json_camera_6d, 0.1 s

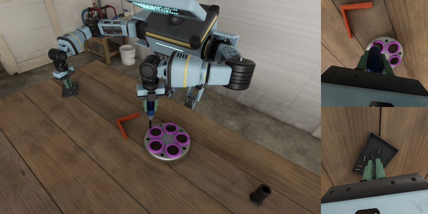R -590 -136 1130, -5 75 66, -43 58 -69, 10. L -45 5 792, -4 74 67, 98 -9 17, 33. Base. Camera 713, 4 -75 -67
{"right": {"position": [-0.590, -0.136, 1.130], "rotation": [0.900, 0.319, -0.296, -0.433, 0.585, -0.686], "gripper": 0.010}, "left": {"position": [-0.045, 0.005, 0.792], "rotation": [-0.187, -0.662, 0.726, 0.982, -0.095, 0.166], "gripper": 0.033}, "base": [0.000, 0.000, 0.000]}

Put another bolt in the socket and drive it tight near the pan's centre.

{"right": {"position": [-0.590, -0.133, 1.136], "rotation": [0.960, 0.216, -0.177, -0.276, 0.629, -0.727], "gripper": 0.010}, "left": {"position": [-0.045, 0.006, 0.792], "rotation": [-0.187, -0.663, 0.725, 0.982, -0.096, 0.165], "gripper": 0.000}, "base": [0.000, 0.000, 0.000]}
